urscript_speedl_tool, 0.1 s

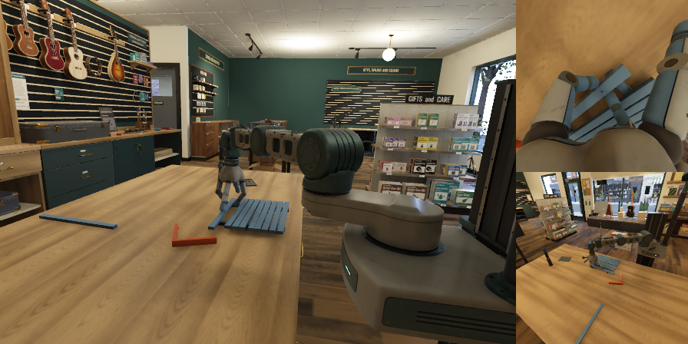R -102 371 1096, 0 100 0, 99 0 -17, 23, tips 0 -20 157, 124 0 138, 0 22 157, -124 0 138. Base. Camera 398, 1 21 98, 100 -4 0

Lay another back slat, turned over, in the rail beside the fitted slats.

speedl(in_tool([0.000, 0.000, 0.000, 0.00, 0.00, 0.00]), a=5)
rq_move(233)
set_thumb([0.000, 0.015, 0.000])
set_index([0.000, 0.000, 0.000])
set_middle([0.000, -0.014, 0.000])
set_ring([0.000, 0.000, 0.000])
set_base([0.000, 0.000, 0.00])
